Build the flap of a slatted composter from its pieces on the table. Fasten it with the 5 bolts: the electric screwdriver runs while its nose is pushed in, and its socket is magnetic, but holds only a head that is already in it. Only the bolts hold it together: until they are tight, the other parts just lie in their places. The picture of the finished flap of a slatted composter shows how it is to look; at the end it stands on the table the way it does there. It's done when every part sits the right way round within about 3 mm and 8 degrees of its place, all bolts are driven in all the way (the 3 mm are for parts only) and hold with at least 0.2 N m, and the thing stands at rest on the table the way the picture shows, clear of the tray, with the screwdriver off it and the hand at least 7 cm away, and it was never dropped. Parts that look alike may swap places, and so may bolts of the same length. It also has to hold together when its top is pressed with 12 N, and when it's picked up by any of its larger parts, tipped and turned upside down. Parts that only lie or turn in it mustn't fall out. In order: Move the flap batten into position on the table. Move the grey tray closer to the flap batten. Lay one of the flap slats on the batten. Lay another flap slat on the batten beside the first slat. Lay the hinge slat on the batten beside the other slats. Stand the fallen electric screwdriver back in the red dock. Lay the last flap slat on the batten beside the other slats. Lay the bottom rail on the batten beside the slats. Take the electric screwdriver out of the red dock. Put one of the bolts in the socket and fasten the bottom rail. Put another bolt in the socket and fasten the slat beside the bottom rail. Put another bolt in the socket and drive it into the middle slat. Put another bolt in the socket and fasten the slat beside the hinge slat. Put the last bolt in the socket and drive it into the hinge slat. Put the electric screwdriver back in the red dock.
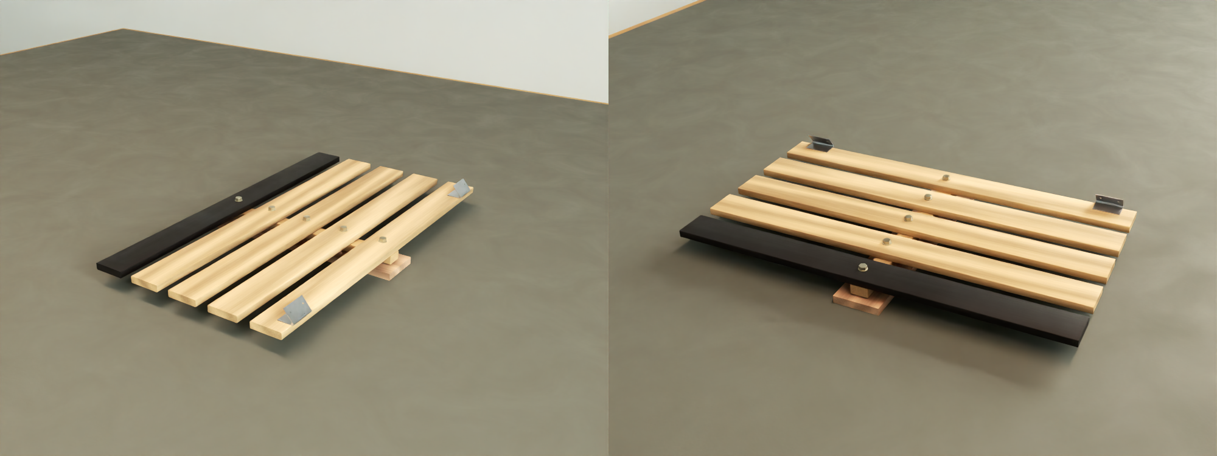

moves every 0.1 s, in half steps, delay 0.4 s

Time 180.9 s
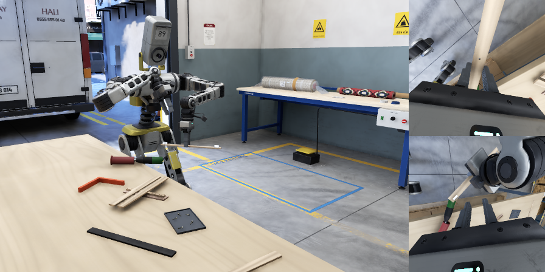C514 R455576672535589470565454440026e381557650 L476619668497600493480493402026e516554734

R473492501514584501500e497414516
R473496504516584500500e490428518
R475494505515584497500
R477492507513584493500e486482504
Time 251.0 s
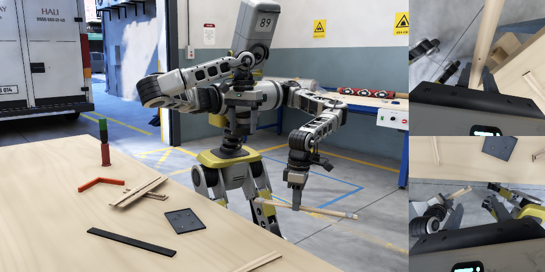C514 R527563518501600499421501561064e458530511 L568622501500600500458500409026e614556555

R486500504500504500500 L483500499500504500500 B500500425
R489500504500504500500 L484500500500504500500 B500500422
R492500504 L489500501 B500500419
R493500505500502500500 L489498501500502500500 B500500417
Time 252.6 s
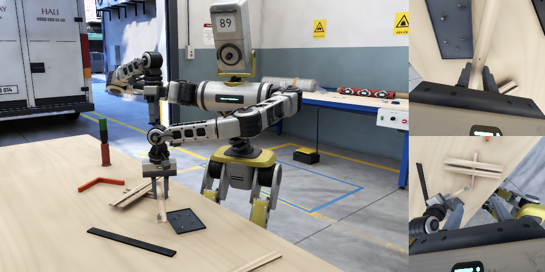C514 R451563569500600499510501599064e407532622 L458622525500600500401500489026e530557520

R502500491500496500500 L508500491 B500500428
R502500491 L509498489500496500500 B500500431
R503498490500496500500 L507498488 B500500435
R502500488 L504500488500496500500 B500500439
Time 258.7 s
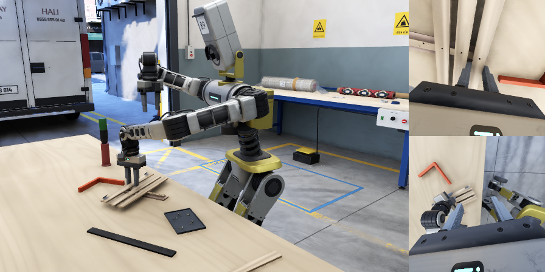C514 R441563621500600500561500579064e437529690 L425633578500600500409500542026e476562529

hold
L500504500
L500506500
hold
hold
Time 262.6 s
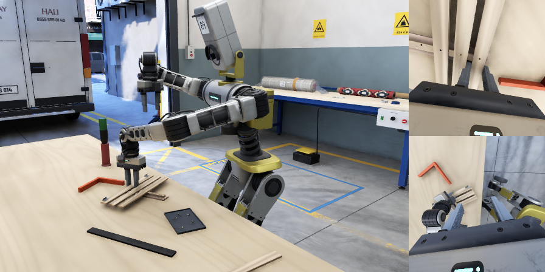C514 R441563621499600500561500579064e437529690 L425634578500600500409500542026e476562529

L500490500
L501484498
L501478498
L500472500
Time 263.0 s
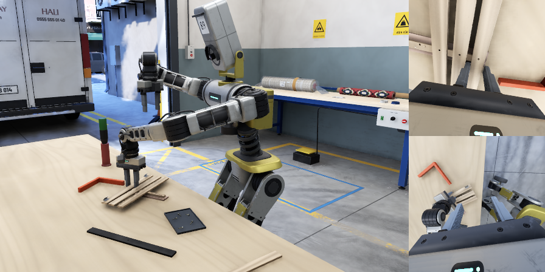C514 R441563621499600500561500579064e437529690 L425634578500600500409500542030e476563530

L500462500
L500454500e498470493
L500458500
L500470500
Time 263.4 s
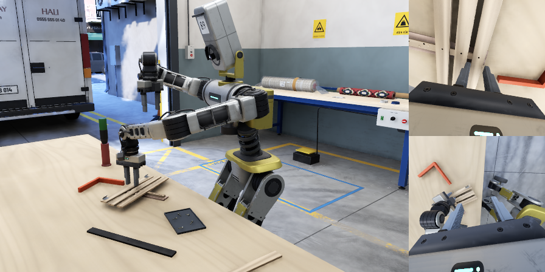C514 R441563621499600500561500579064e437529690 L425631578500600500409500542030e476561529

L500486500
hold
hold
hold
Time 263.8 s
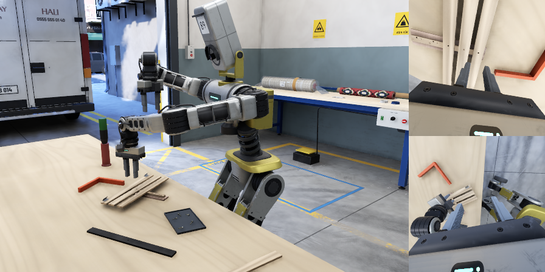C514 R441563621499600500561500579064e437529690 L425623578500600500409500542030e476556528

hold
hold
hold
hold
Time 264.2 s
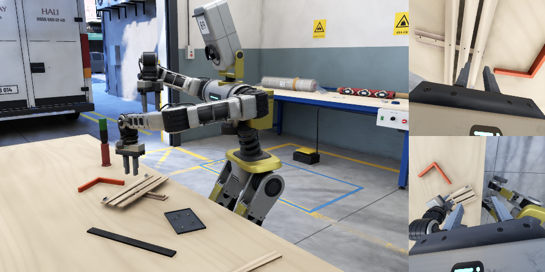C514 R441563621500600500561500579064e437529690 L425621577500600500409500542030e476555527

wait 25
L504500495500496500500
L515498484500490500500
L528498466500480500500
L544498446498468499500
L557498430497460497500
L566498422496456499500e553488419
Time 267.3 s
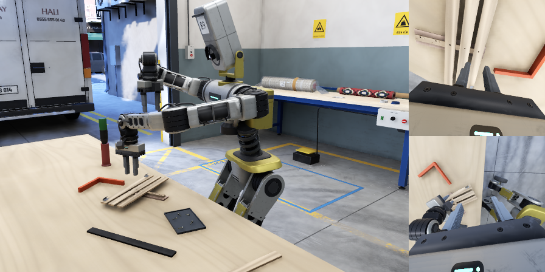C514 R441563621500600500561500579064e437529690 L425621577500600500409500541030e476555527

L570498420497454500500
L573500420497452497500
L570498420497450497500
L570496418497450497500
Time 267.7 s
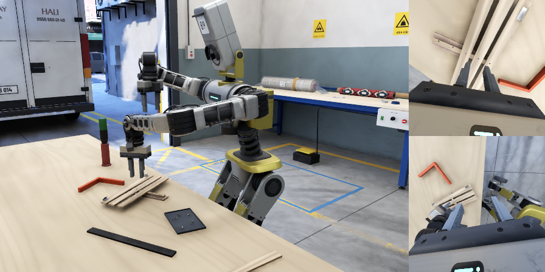C514 R441563621500600500561500579064e437529690 L434620567501600499402501521030e482555515

L571494416497452497500e584488442
L569494415497452497500
L569496415497452497504
L569500415497452497500
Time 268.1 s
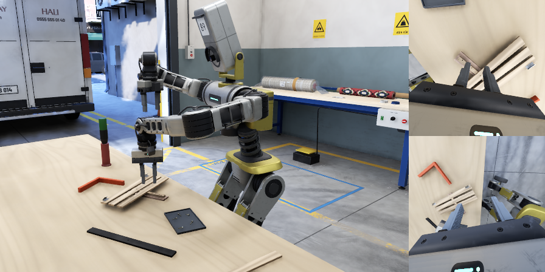C514 R441563621500600500561501579064e437530690 L449620550501600497401501486030e496553499

L568496416497452497500
L568498419497452497500
L567500421497452497503
L567502418498452496500
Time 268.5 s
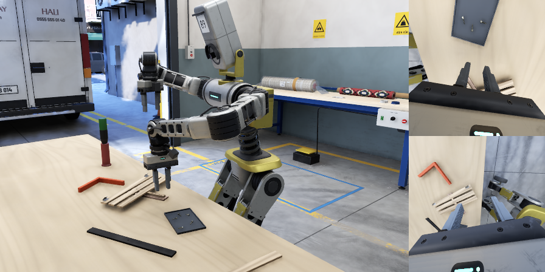C514 R441563621499600500561501579064e437529690 L463619532504600496412501452034e515551487

L568500416498452496505
L568498416498452496500
L570496418498454496506
L570498418498454496500
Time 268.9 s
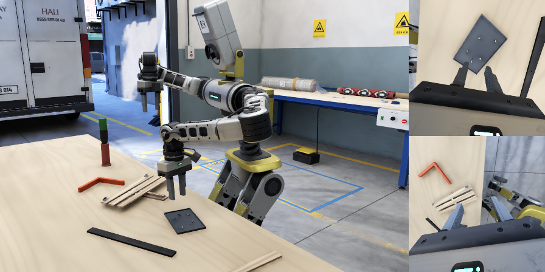C514 R441563621500600500561501579064e437529690 L478618514506600496435501424037e536550482

L570498418498452496506
L570498418499452494500
L571496416501452496506e559500520
L571498419500452497500
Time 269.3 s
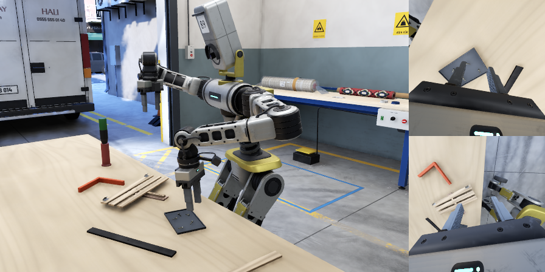C514 R441563621500600500561500579064e437529690 L492618496510599498465501406048e556549482

L568498419498452496505
L567496421498452496500
L565496424498454496505e522502511
L561496428498456496500
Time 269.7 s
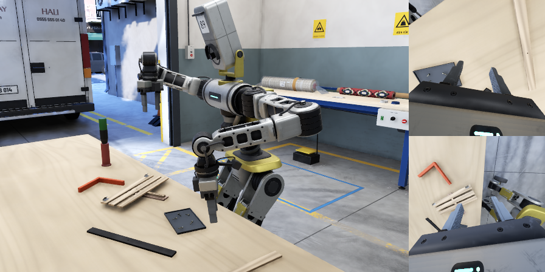C514 R441564621500600500561500579064e437529690 L507618478513599502500502400060e570547486

L551496438500464497500
L537498455500474497500
L523498472500484497500
L510500488
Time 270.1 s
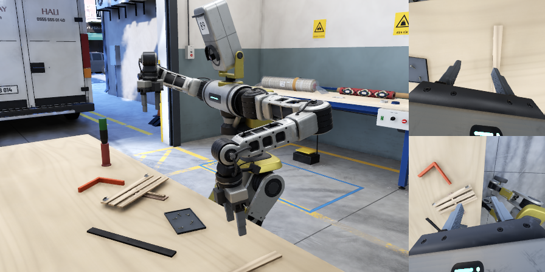C514 R441563621500600500561500579064e437530690 L522617461514599506535501406070e577547489

L503500497500498500505
hold
L500500500500500500497
hold
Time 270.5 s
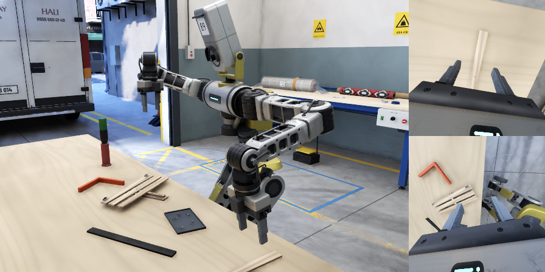C514 R441563621499600500561501579064e437530690 L530616451515598509554500416070e578547489

hold
hold
hold
hold
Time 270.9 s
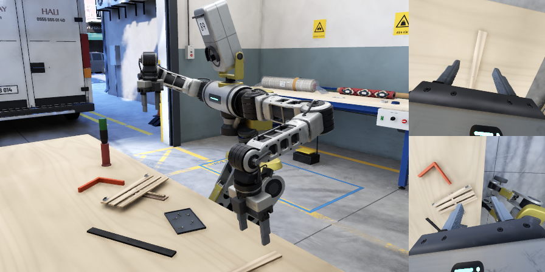C514 R441563621500600500561500579064e437530690 L530616451515598510555500416073e578547489

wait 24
L497502497499500502494
L485510490497500503500
L472522480495500506487
L457534470492500509500
L445542463491498514488
L440546459490498515500
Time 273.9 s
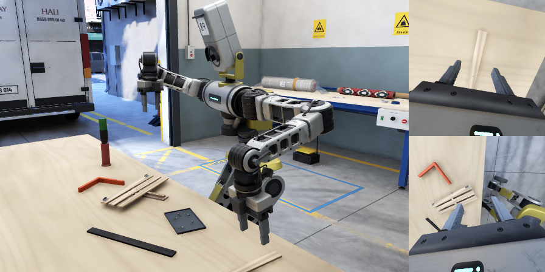C514 R441563621500600500561500579064e437530690 L530617451514599509554500416066e578547489

L445544460490500512497
L460544470492500509500
L478542482495500506500
L492536494
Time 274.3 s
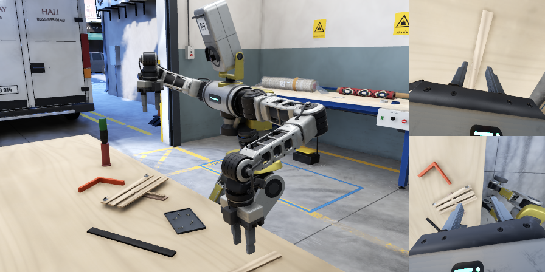C514 R441563621499600500561501579064e437530690 L522623445508600505555500416041e571549486

L500530500
L502522501
L502514501
hold
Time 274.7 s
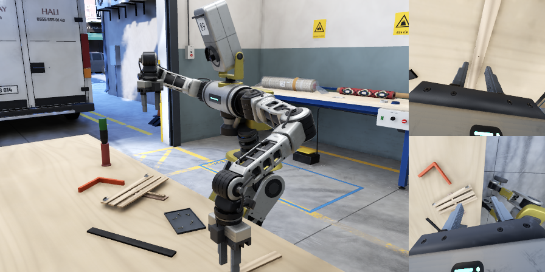C514 R441563621499600500561500579064e437530690 L513633439501600500555500417038e563551483

hold
hold
L500500500
hold
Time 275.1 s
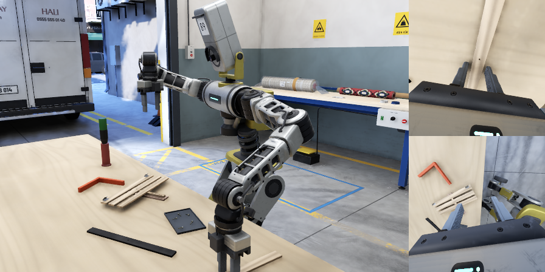C514 R441563621499600500561500579064e437530690 L513637439500600500555500417038e561553483

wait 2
L500500500500500500497
L500500500500500500496
L500500500500500500497
hold
L500500500500500500497
hold
